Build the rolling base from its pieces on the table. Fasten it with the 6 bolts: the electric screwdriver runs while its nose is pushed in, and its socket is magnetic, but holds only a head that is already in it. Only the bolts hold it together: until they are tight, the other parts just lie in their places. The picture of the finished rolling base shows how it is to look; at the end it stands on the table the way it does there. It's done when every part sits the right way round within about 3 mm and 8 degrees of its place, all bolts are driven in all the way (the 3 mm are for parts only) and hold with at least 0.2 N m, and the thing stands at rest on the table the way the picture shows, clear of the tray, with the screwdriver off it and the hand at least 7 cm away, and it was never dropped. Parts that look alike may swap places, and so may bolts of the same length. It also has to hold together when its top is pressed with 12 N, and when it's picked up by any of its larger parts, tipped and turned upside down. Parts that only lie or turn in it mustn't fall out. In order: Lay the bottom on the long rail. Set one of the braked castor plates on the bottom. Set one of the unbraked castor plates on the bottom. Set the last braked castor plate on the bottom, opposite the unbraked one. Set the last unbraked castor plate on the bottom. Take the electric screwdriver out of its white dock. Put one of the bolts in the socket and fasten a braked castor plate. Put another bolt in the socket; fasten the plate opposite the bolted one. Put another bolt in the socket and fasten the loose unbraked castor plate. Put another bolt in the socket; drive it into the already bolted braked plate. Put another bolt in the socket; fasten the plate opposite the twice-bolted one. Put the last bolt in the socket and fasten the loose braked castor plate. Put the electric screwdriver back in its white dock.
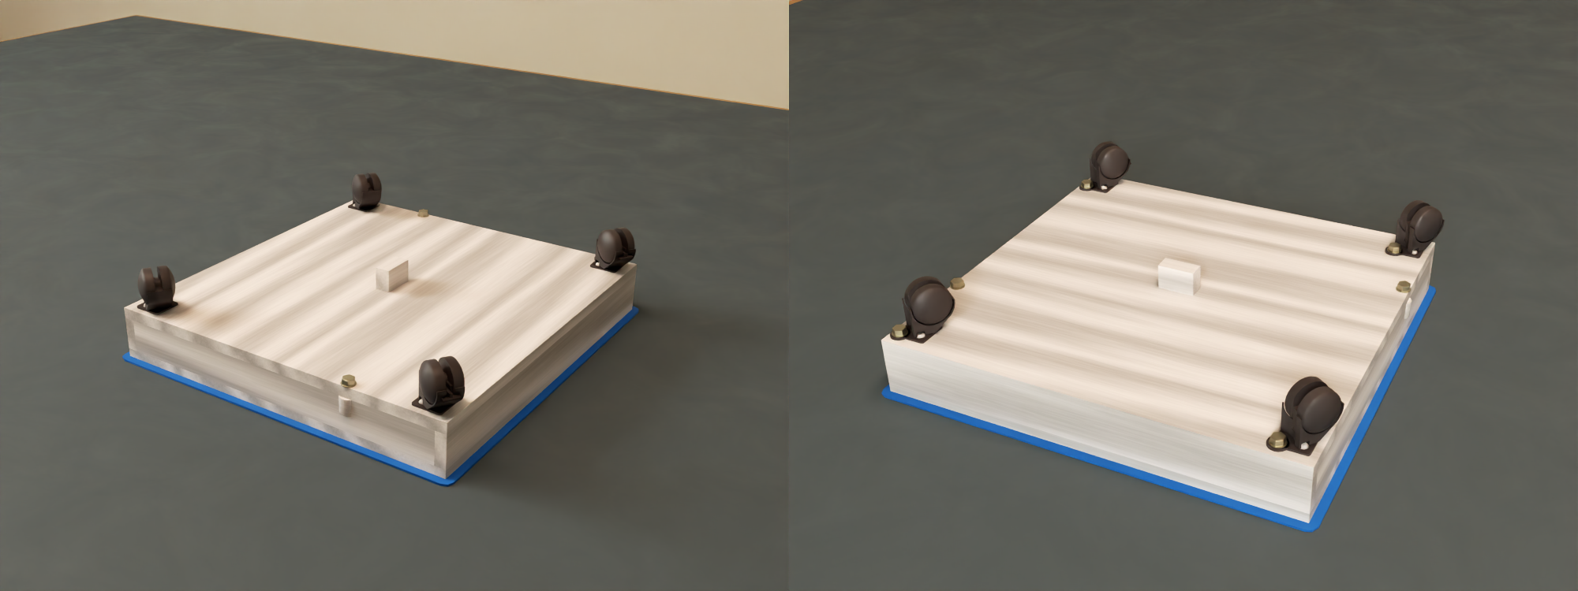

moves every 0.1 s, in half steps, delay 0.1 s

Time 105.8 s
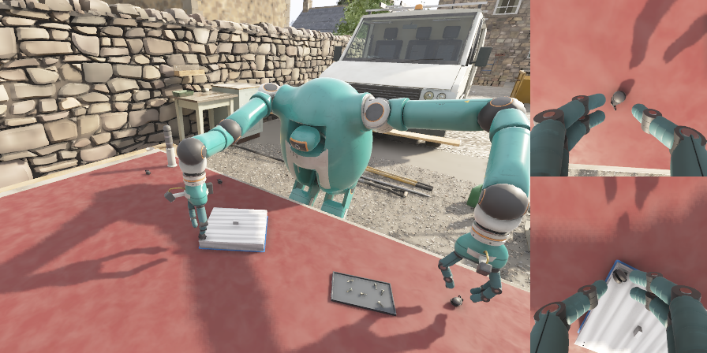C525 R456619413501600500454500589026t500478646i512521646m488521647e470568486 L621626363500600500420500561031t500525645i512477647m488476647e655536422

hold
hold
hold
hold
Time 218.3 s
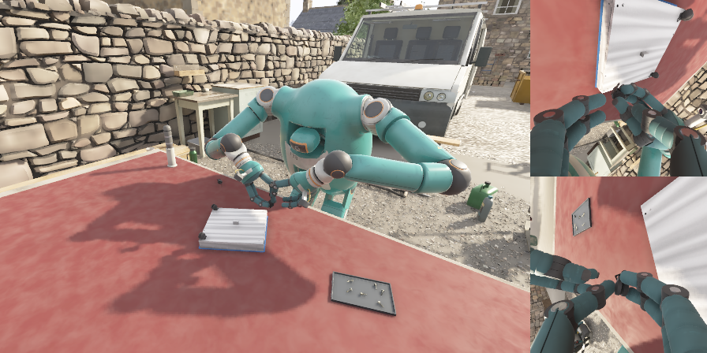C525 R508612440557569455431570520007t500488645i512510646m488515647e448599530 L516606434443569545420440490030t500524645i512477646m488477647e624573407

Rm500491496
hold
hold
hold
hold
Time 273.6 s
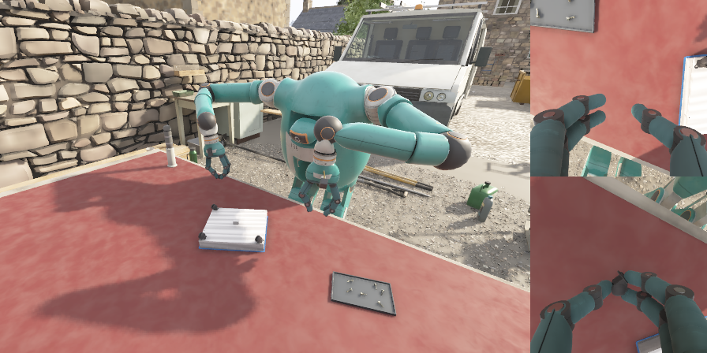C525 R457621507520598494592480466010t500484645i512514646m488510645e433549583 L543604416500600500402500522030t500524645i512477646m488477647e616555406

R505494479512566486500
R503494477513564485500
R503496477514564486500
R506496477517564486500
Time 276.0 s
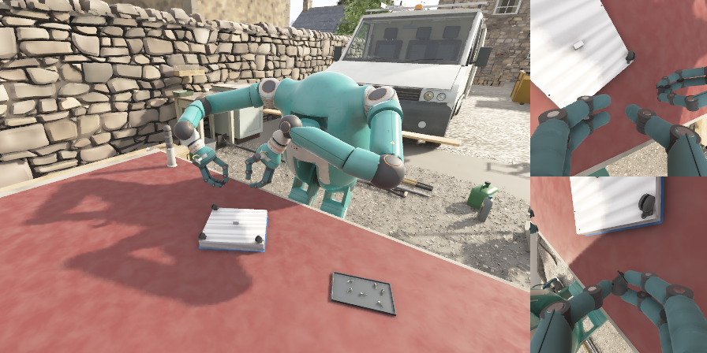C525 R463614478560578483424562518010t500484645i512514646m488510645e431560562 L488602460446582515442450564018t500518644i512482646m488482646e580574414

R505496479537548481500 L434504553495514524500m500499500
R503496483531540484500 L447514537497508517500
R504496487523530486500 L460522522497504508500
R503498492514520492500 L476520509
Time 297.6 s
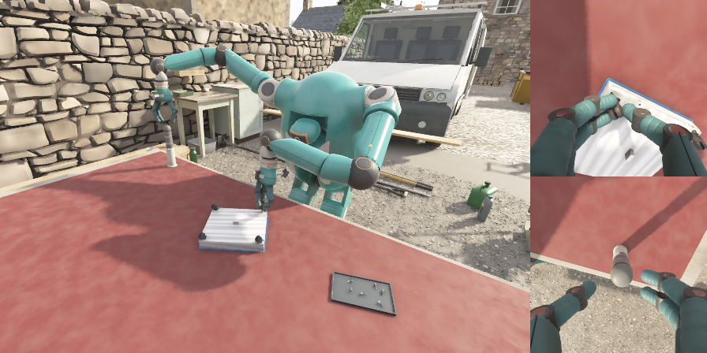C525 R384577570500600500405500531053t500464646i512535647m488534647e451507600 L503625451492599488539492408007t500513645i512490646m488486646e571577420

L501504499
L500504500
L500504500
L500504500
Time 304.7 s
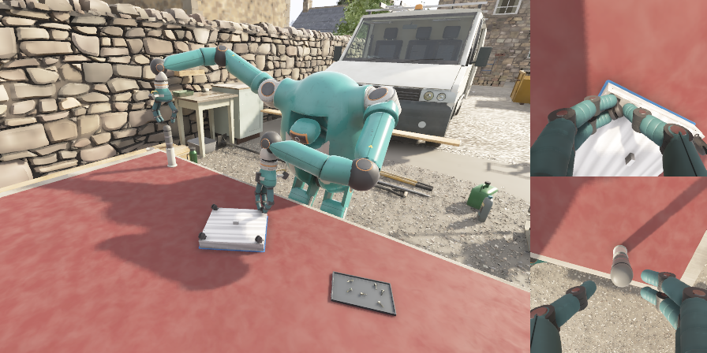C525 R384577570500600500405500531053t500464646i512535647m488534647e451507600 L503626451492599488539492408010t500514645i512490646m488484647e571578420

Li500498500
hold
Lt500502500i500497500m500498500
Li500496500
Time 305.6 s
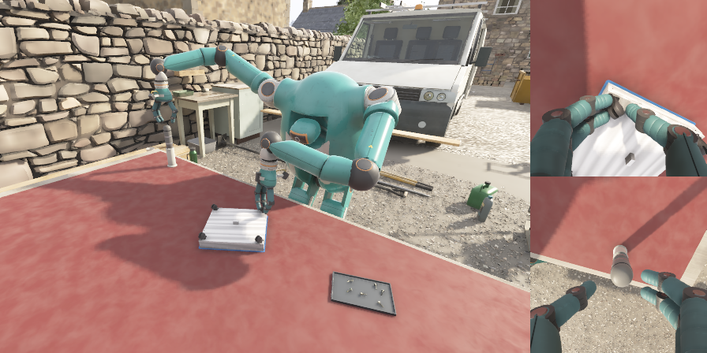C525 R384577570500600500405500531053t500464646i512535647m488534647e451507600 L503626451492599488539492408019t500519645i512483646m488482646e571578420

hold
L500496500
L500488500
L499478499
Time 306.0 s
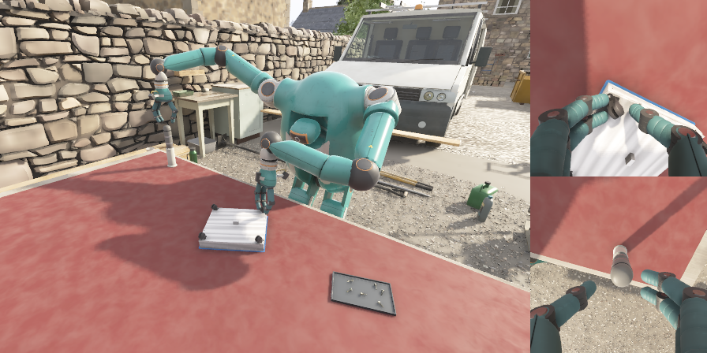C525 R384577570500600500405500531053t500464646i512535647m488534647e451507600 L503625451492599488539492408024t500521645i512480647m488480646e571578420

L499468499
L500468500
L500476500
L500486500
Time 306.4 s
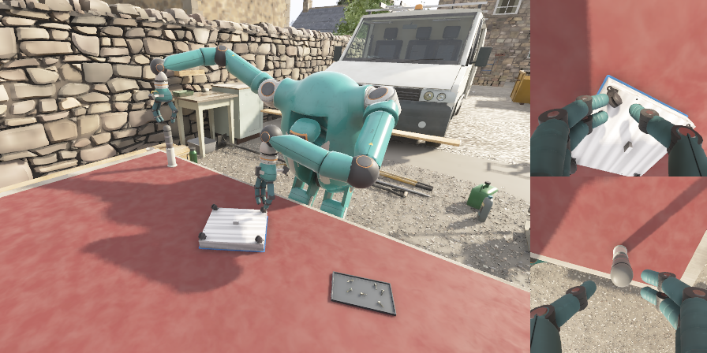C525 R384577570500600500405500531053t500464646i512535647m488534647e451507600 L503619451492599488539492408024t500521645i512480647m488480646e570575419

L500494500
hold
hold
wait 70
R499504501
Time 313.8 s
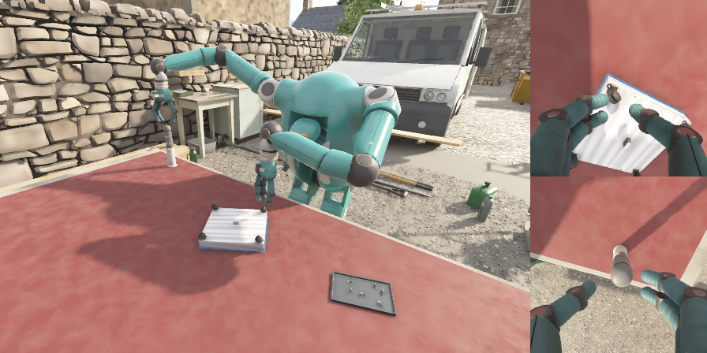C525 R384577570500600500405500531053t500464646i512535647m488534647e451507600 L503618451492599488539492408024t500521645i512480647m488480646e570575419

R497514503
R497530503
R499548504
R499564501
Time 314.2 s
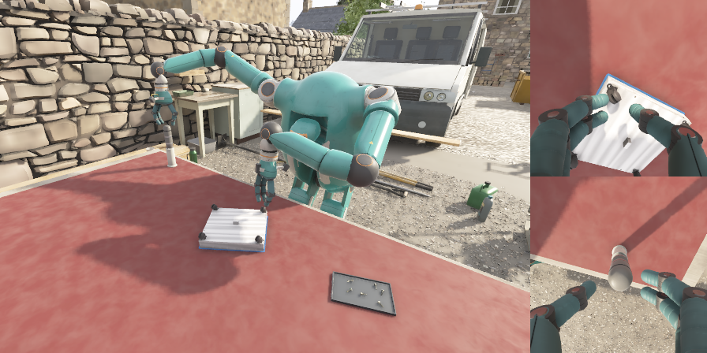C525 R383584571500600500405500531053t500464646i512535647m488534647e450508600 L503618451492599488539492408024t500521645i512480647m488480646e570575419

R499572499
R499578499
R499576501
R501564501t500503500i500498500m500497500
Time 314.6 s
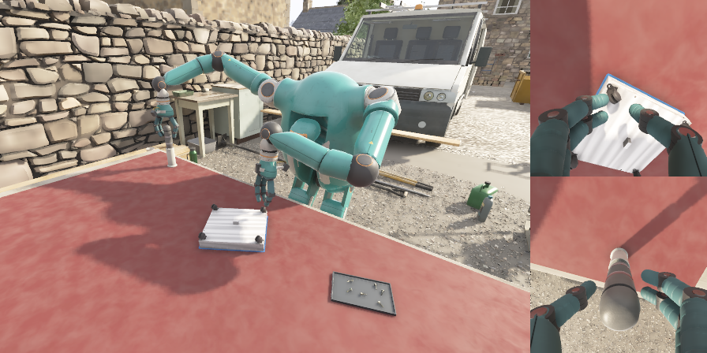C525 R383600571500600500405500531053t500464646i512535647m488534647e446514599 L503618451492599488539492408024t500521645i512480647m488480646e570575419

R501544501t500512497i500491498m500490498
R501526499t500521495i500484497m500484497
R500516500t500531489i500476494m500476493
R500510500t500525490i500478494m500479494
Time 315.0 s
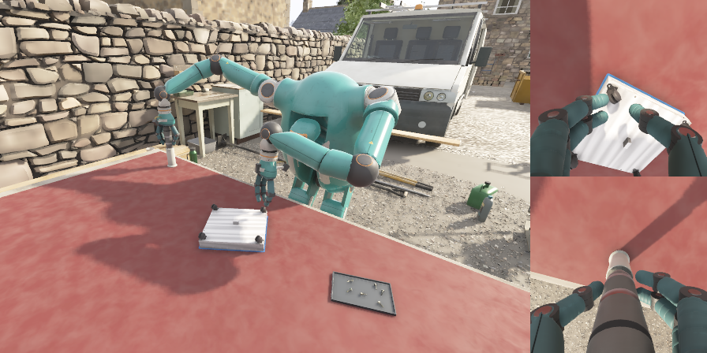C525 R383607571500600500405500531027t500478643i512523644m488523645e445517599 L503618451492599488539492408024t500521645i512480647m488480646e570574419

R500506500501500501500t500490503i500507502m500506502
Rt500488504i500508503m500508502
Rt500487504i500510503m500509502
Rt500494502i500505502m500505501
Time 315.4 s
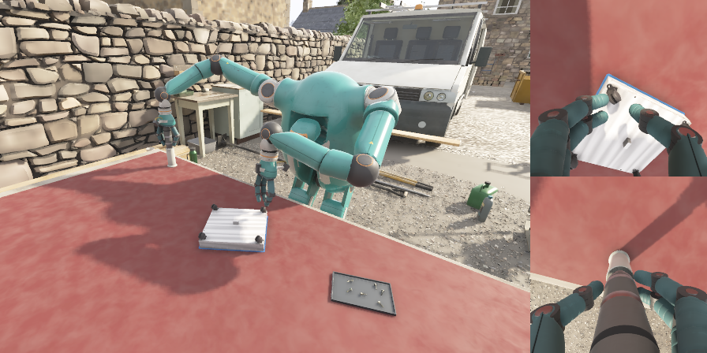C525 R383607571499600500405499531043t500469646i512529647m488529647e445517599 L503618451492599488539492408024t500521645i512480647m488480646e570575419

R500502500t500505500i500495500m500495500
Rt500507499m500495500
Rt500507499i500493499m500494500
Rt500507499i500493499m500494499
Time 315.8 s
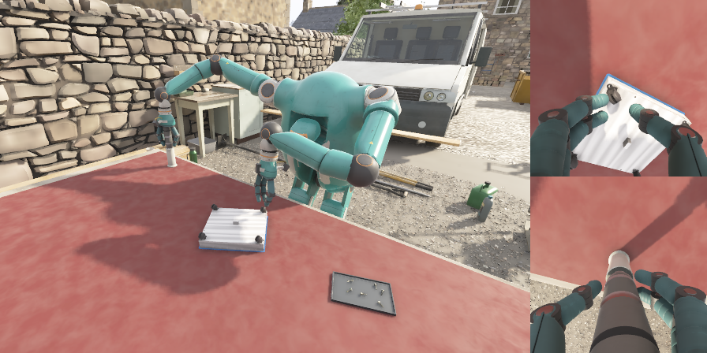C525 R383607571499600500405499531036t500473646i512525647m488526647e445517599 L503618451492599488539492408024t500521645i512480647m488480646e570575419

Rt500506500i500494500m500494500
Rt500505500i500494500m500494500
Rt500502499i500498499m500498499
Rt500511496i500492497m500492497
Rt500519492i500485494m500485494
Rt500523490i500482493m500482494
R500502500
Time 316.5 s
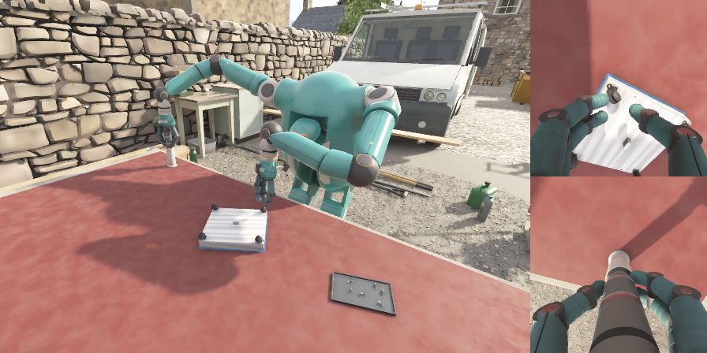C525 R383607571499600500405499531025t500479645i512521646m488522646e445517599 L503618451492599488539492408024t500521645i512480647m488480646e570575419

Rt500523491i500482494m500482494
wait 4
R499496501
R499486501
R499470501
R500456500t500522490
R500438500
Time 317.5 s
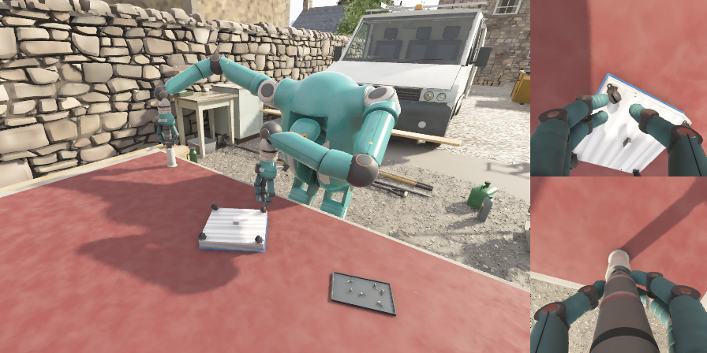C525 R383604571500600500405499531026t500479645i512521646m488522646e446514599 L503618451492599488539492408024t500521645i512480647m488480646e570574419

R500426500
R500422500
R500424500
R501432501
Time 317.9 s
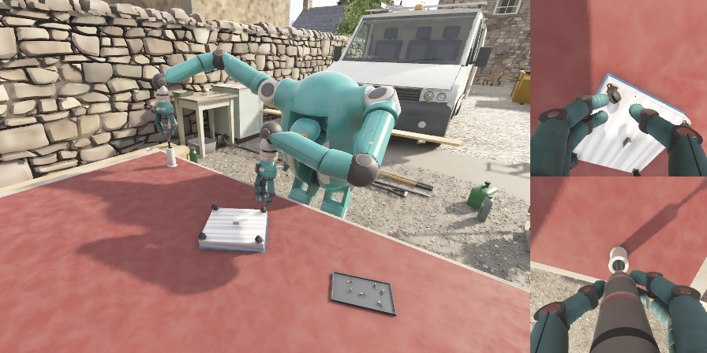C525 R383587571499600500405499531026t500479645i512521646m488522646e450509600 L503618451492599488539492408024t500521645i512480647m488480646e570574419

R501442501e510492507
R501458499
R499474499
R500488500
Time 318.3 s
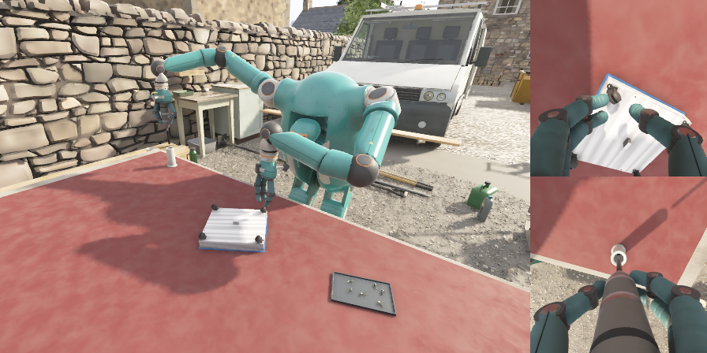C525 R383577571499600500405499531025t500479645i512521646m488522646e451507601 L503618451492599488539492408024t500521645i512480647m488480646e570575419

hold
hold
R500496500
hold
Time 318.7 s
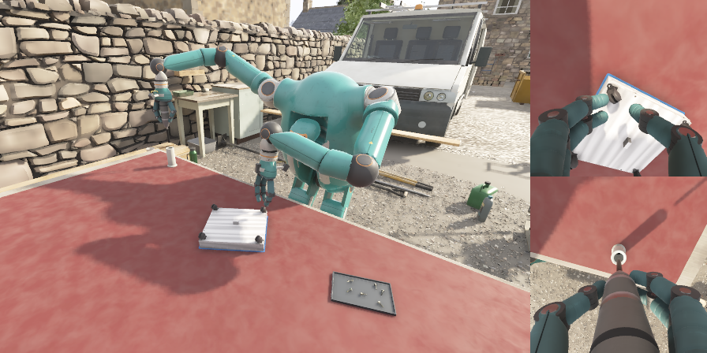C525 R383577571500600500405499531025t500479645i512521646m488522646e451507601 L503618451492599488539492408024t500521645i512480647m488480646e570575419

R500498500
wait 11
Ri500481493
hold
hold
hold
hold
hold
hold
hold
hold
hold
hold
Lt500506502i500493502m500493502
Lt500523506i500477505m500477505
Lt500540504i500458503m500459503
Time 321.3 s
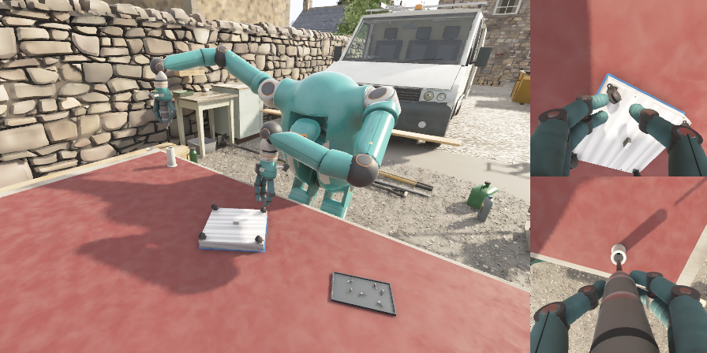C525 R383577571500600500405499531025t500479645i512521646m488522646e451507601 L503618451492599488539492408029t500524646i512478648m488477647e570575419

Lt500546499i500455499m500455499
Li500466495m500466495
Lt500519495i500481495m500481495
hold
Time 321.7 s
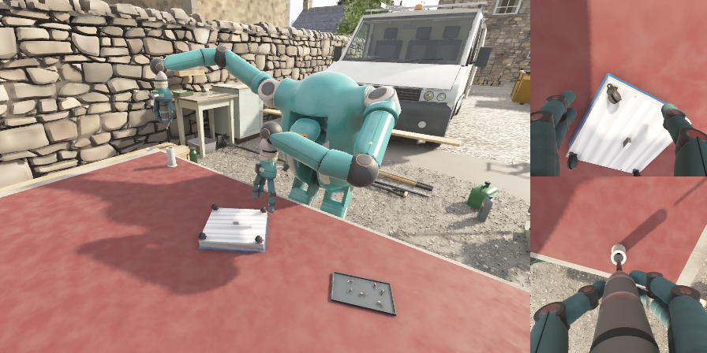C525 R383577571500600500405499531025t500479645i512521646m488522646e451507601 L503618451492599488539492408121t500570648i512432649m488431648e570575419

hold
hold
Lm500499500
hold
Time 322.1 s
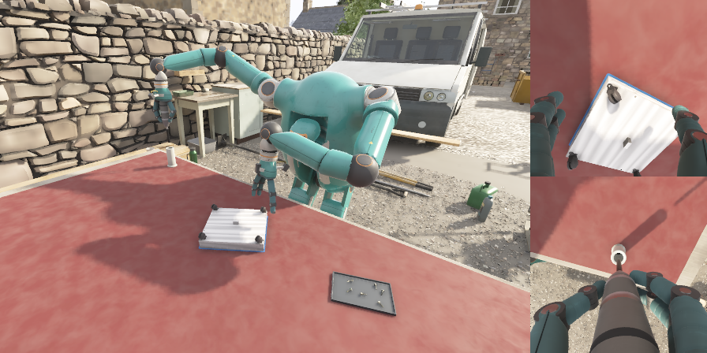C525 R383577571500600500405499531025t500479645i512521646m488522646e451507601 L503618451492599488539492408126t500575646i512426647m488426646e570575419

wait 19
R503498497500498500500 L501500499t500499500i500501500m500501500
R509498492500496500500 L506500492501498501500t500493502i500505502m500506502
R519496482500494500500 L513502479501494501500t500485505i500512504m500512504
R533496468500488500500 L523504464503488500500t500473506i500521505m500521505
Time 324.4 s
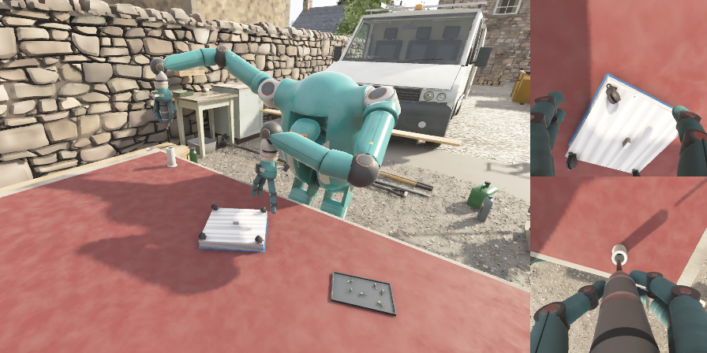C525 R384577570500600500404500529025t500479645i512521646m488522646e452507601 L504618450492599488540492409126t500572647i512429647m488429647e572575418

R547496454500480500500 L533506448503484500500t500473504i500521504m500521504
R563498439500476500500 L544508433506480500500t500472501i500522502m500522502
R575498431500472500500 L552510419506478500500t500484498i500513500m500513500e577492473
R578498428499470499500 L557510415506476500500t500486497i500513499m500513499
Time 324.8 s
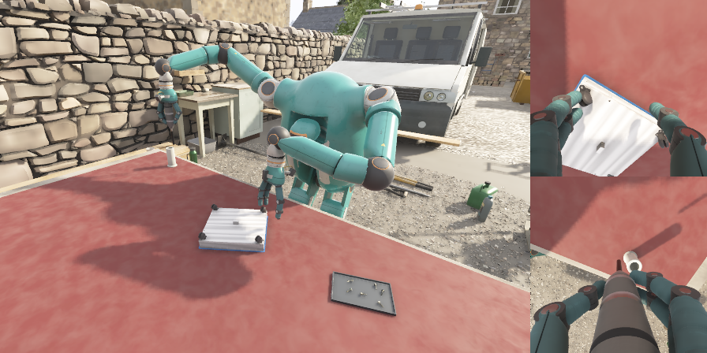C525 R395577559499600500401499514025t500479645i512521646m488522646e455503602 L512620438493599490552495415070t500540652i512453652m488453652e586575413

R578496428499470499500 L558510413506474500500t500492496i500508498m500508498
R576498426499470499500 L557510415504474499500t500487494i500513496m500513496
R575498428499470499500 L554508415504476499500t500489493i500513495m500513495
R576498426499470499500 L554510415504476499500t500481490i500520492m500520492
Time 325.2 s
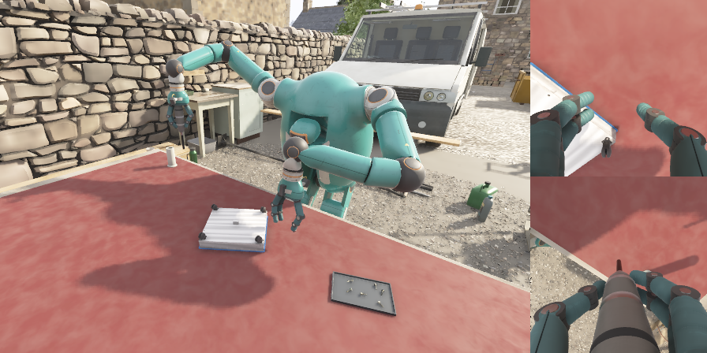C525 R414577541500600500401500489025t500479645i512521646m488522646e455502602 L526622417495600494569499427039t500524645i512468648m488468648e602572410

R578498428500470500500 L555512413504474499500t500490494i500512495m500512495
R575498428500472500500 L554512415503474500500t500492495i500509495m500509495
R575498428499472499500 L555512416504476499500t500501498i500501497m500501497
R575498428499470499500 L555512416504476499500t500499497i500502496m500502497
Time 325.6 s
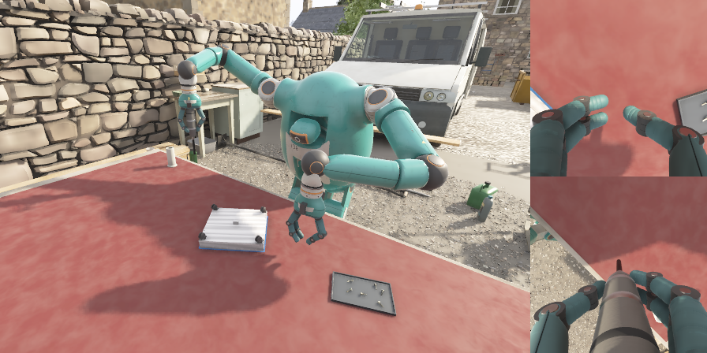C525 R429577527499600500405499470025t500479645i512521646m488522646e447511598 L536624400497600496580500440015t500513639i512481642m488481642e614570409

R575498428499470499500 L555512413503474497500t500503499i500498498m500498499
R575498428500470500500e435592427 L555512413503474497500t500499497i500500498m500501498
R575498428500470500500 L555512416503476497500t500494491i500512483m500513482
R575496428500470500500 L552512419501476499500t500488479i500515482m500515481
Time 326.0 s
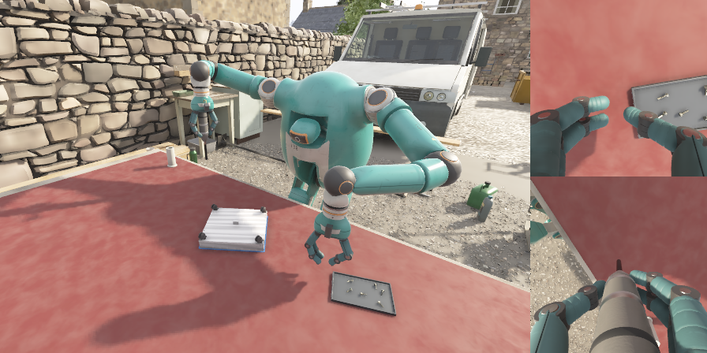C525 R445577512499600499414499449025t500479645i512521646m488522646e434529583 L548627382499600499590500456015t500514636i512481639m488482639e619567410

R578502428500470497500 L548520432503480497500t500492483i500510486m500509486
R578496428499470499500e478526385 L529518455500488500500t500497490i500502497m500501497
R578496428500470500500e489498388 L510522482t500502500
R578496428500470500500e499490387 L503516497500498500500t500507509i500493508m500494508
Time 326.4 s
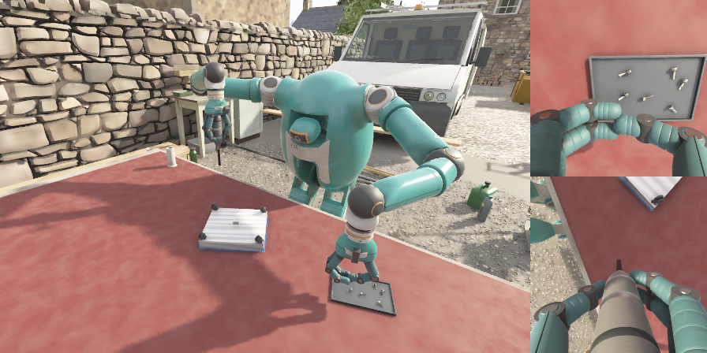C525 R462577496500600499428499431025t500479645i512521646m488522646e429537558 L557632370500600501595500467000t500505619i512494623m488494623e620569409

R576492426497470500500e510480393 Lt500506508i500494506m500494507
R578502428500470497500 Lt500507508i500495505
R576496426499470499500e525484393
R575498428500470500500e532480397
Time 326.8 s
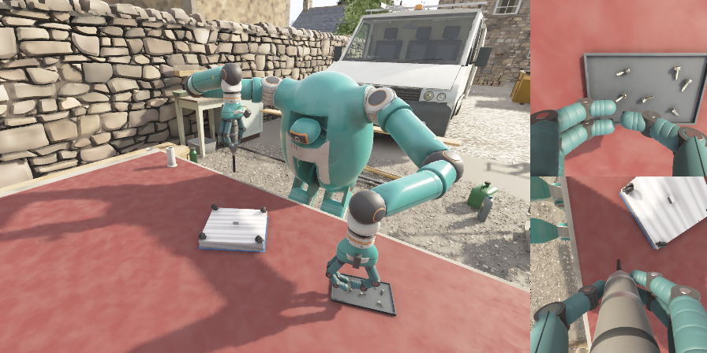C525 R478577480500600499445500416025t500479645i512521646m488522646e432534533 L556632369500600500595500468006t500512628i512488630m488488630e619568410

R573496429497472500500
R576496429497470500500
R576498429499470499500
R576498426500470500500
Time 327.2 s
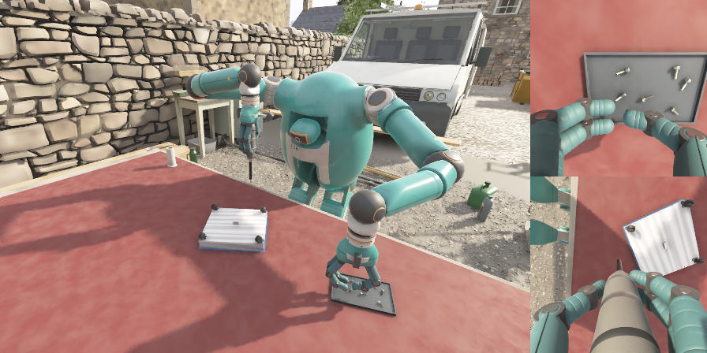C525 R495577464500600499465499406025t500479645i512521646m488522646e442533512 L556632369500600500595500468008t500513629i512488630m488488630e619568409

R576496426499470501500
R575496428497470500500
R576496429499470499500
R573498429499472499500e576488438
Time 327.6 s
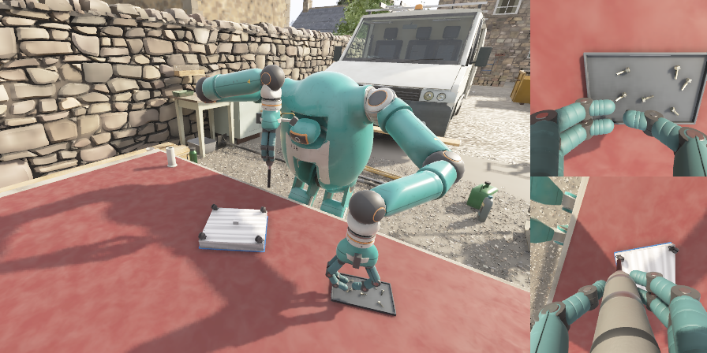C525 R513576446500600500490500401025t500479645i512521646m488522646e458533495 L556632369500600500595500468008t500513629i512488630m488488630e619568409

R568502435497474500500
R545510457497482500500
R520518481499492499500
R506510494499498499500
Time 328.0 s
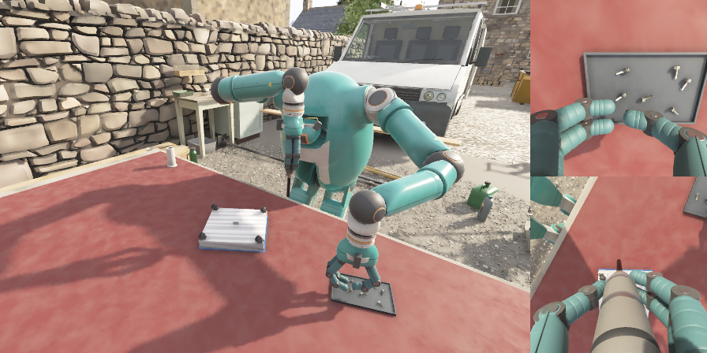C525 R524578437500600499503499400025t500479645i512521646m488522646e469533487 L557632369500600500595500468008t500513629i512488630m488488630e619568409

R500502500
hold
hold
hold
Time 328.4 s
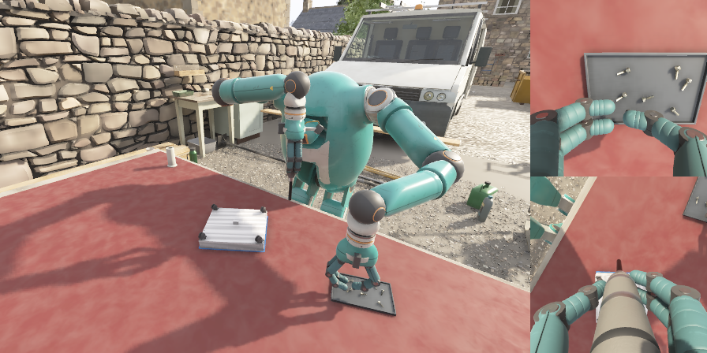C525 R524579437501600499503499400025t500479645i512521646m488522646e469533487 L556632369500600500595500468008t500513629i512488630m488488630e619568410

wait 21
Rt500521491 L500502500499498499500
L501510501499492496500
L501518504499484493500
L501522504497480491500
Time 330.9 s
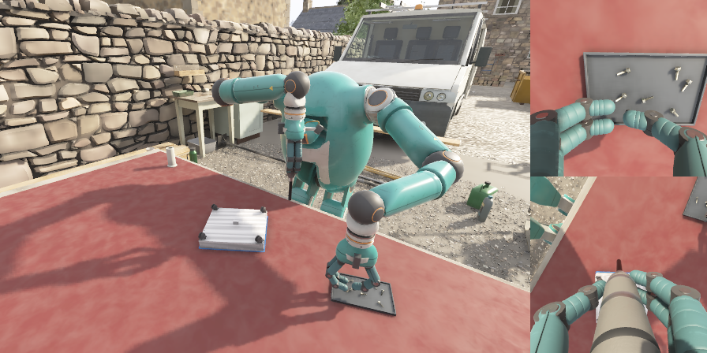C525 R524579437501600499503499400025t500479645i512521646m488522646e469533487 L557634370503600500596497474008t500513629i512488630m488488630e618569410

L500520503497482491500
L499516501
L500512500
L500510500
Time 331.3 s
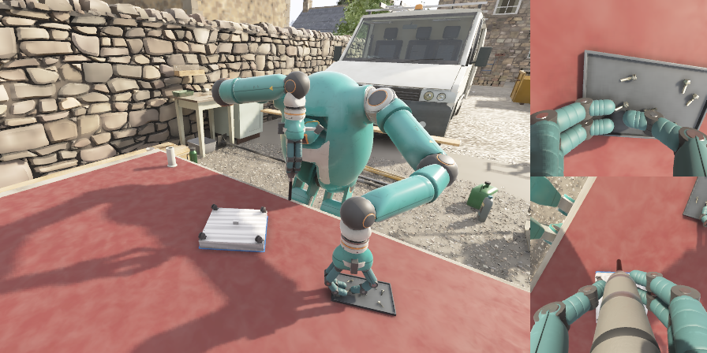C525 R524579437501600499503499400025t500479645i512521646m488522646e469533487 L557638370507600499598493482008t500513629i512488630m488488630e616571410

L501506501
L501506501
L501504501t500494500i500504501m500505500
hold
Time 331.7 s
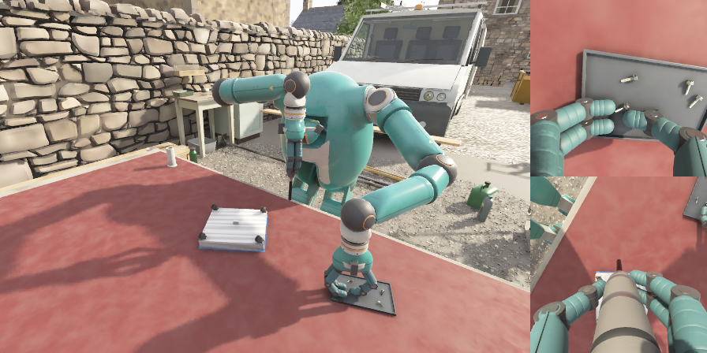C525 R524579437501600499503499400025t500479645i512521646m488521646e469533487 L557638370506600499598494482008t500513629i512489630m488488630e616571410

Li500504501
L500502500t500496500i500505500m500505500
Lt500500499i500501500m500501500
Lt500497497i500503498m500503498
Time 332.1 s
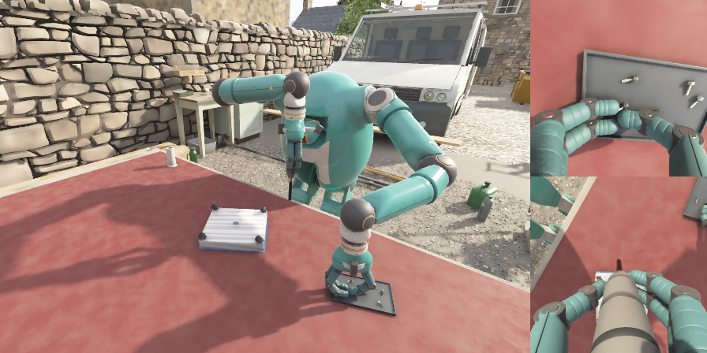C525 R524579437501600499503499400025t500479645i512521646m488521646e469533487 L557638370506600499598494482000t500507629i512494630m488494630e616571410

Lt500492495i500506497m500506497
Lt500490494i500508496m500508496
Lt500493496i500506497m500506497
Lt500494496
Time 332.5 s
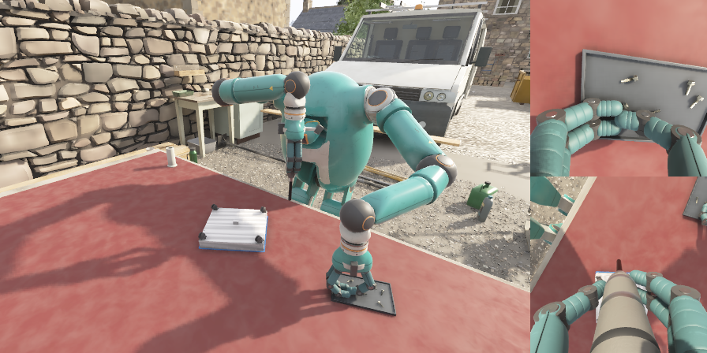C525 R524579437501600499503499400025t500479645i512521646m488521646e469533487 L557638370507600499598493482000t500504628i512496629m488497628e616571410

Lt500493496i500506497
Li500507497m500505498
L500496500t500492495m500505497
L501492501i500508496m500506497
